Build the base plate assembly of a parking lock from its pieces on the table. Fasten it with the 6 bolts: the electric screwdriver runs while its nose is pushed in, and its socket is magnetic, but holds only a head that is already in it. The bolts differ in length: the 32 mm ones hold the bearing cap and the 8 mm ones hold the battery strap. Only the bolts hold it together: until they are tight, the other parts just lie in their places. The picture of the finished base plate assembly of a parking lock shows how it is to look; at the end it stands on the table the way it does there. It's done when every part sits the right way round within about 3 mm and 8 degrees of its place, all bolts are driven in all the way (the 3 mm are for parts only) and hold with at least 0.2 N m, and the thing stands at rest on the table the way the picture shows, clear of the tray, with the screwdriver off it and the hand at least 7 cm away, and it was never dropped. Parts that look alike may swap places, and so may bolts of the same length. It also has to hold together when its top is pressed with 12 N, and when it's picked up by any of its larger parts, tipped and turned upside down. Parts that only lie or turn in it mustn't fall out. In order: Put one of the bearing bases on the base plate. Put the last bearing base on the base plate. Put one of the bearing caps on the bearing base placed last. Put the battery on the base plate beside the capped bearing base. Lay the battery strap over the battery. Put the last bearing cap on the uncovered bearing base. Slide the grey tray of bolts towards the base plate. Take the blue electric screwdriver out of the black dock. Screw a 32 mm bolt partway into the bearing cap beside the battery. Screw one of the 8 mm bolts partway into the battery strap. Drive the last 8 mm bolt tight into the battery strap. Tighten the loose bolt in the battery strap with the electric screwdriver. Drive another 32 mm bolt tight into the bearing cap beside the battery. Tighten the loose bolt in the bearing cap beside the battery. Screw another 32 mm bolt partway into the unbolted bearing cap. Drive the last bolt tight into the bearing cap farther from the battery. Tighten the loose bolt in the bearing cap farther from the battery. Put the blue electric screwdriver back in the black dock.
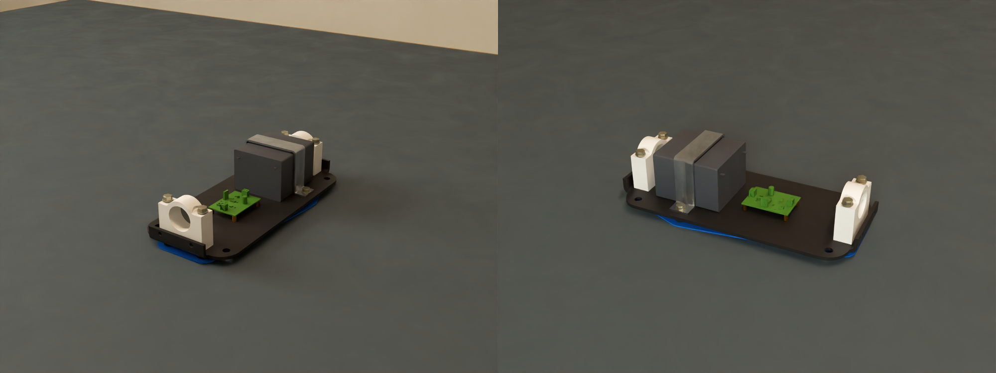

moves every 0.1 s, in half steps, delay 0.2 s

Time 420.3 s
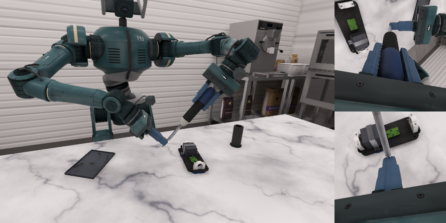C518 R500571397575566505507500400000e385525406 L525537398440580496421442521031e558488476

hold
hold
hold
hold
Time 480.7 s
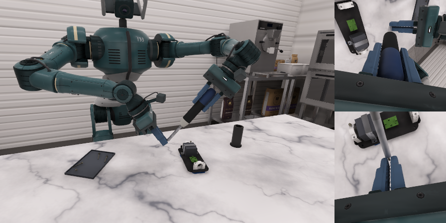C518 R500571397559580505507500400012e393518402 L525538398439579496422441521031e558489476

R498498500
R496494500 L504496500
R494490499500500498500 L506492501500498500500
R494482501500498496500 L504484502501498494500
R498476502501492492500 L497480508500500484500
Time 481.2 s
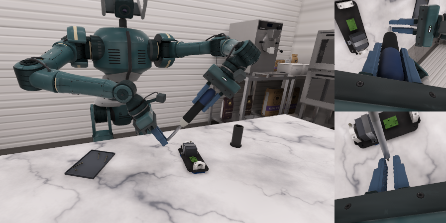C518 R499570397559580505507500400012e392518402 L525538398439579496422441521031e558488476

R514474501504482482500 L482480514501500466500
R534480503509474471500 L468482519505500450500
R552492505512468463500 L455488524506502442500
R560504506510468461488 L453498525504500440500
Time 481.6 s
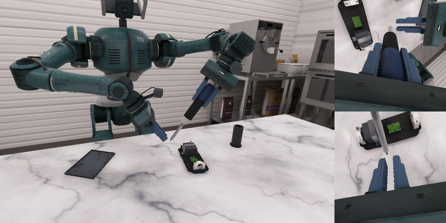C518 R500566397565576510514501401012e390518403 L524535400451587496414453520031e558482477

R561516512507474467500 L464510520503500450500
R557526516504482476500 L474522513504500464500
R553532517501490486500 L487532509502500480500
R547532517 L496534504
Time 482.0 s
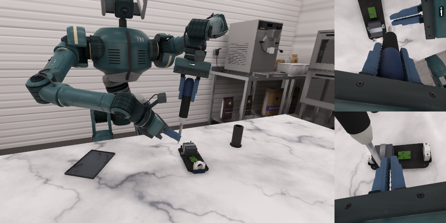C518 R514567399578553533538501407000e403533409 L514536405496600499402496520031e548467472

R535530516 L500528502
R525526511 L500516500
R514518505 L498506500
R508510505
